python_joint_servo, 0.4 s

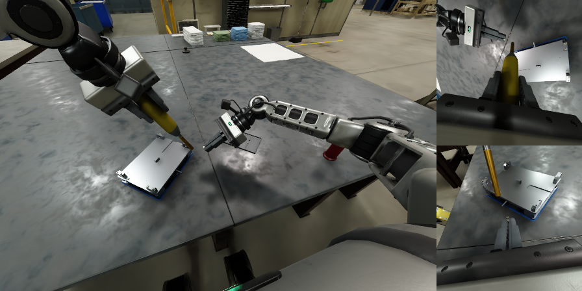R joints 53 48 -64 90 -61 60 -75, 456 -101 82, -4 83 -55, 100 7 3, 2. L joints 119 31 -104 109 101 -60 92, 442 20 259, 29 -34 -89, -18 90 -40, 34. Torso joints 348. Base. Head -18 47. Camera 116 -25 461, 65 -21 -73, -31 -95 0
right.servo_j([0.923, 0.840, -1.117, 1.573, -1.068, 1.047, -1.301])
right.gripper.move(0.002)
left.servo_j([2.078, 0.549, -1.809, 1.910, 1.771, -1.054, 1.602])
left.gripper.move(0.034)
torso.move(0.348)
base.move(0.000, 0.000, 0.000)
head.move(-0.317, 0.818)

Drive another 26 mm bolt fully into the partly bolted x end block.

right.servo_j([0.850, 0.845, -1.099, 1.647, -1.034, 0.930, -1.261])
right.gripper.move(0.000)
left.servo_j([2.088, 0.539, -1.819, 1.913, 1.769, -1.027, 1.618])
left.gripper.move(0.000)
torso.move(0.347)
head.move(-0.316, 0.818)
